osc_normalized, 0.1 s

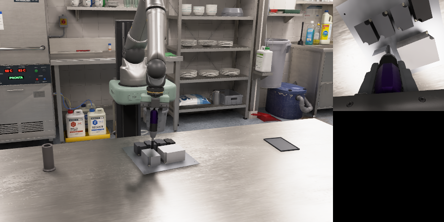R 511 -34 148, 7 -7 -100, 22 97 -5, 31. Base. Camera 1755 -408 595, -91 31 -29, 32 95 2

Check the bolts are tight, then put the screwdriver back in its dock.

[0.001, 0.011, 0.000, -0.007, 0.000, 0.083, 1.00, 0.000, 0.000, 0.000]
